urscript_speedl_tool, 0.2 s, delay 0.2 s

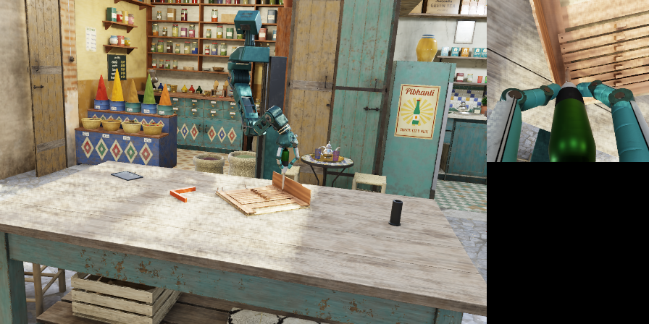R 215 455 1873, -1 100 -2, -97 -1 23, 24, tips 0 -19 151, 19 11 151, -18 10 151. Base. Camera 605, 1 23 97, 100 -5 0

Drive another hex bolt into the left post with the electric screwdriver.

speedl(in_tool([0.001, 0.000, 0.004, 0.00, 0.00, 0.00]), a=5)
rq_move(238)
set_thumb([0.000, 0.003, -0.005])
set_index([-0.002, -0.005, -0.005])
set_middle([0.000, 0.000, -0.005])
set_base([0.000, 0.000, 0.00])
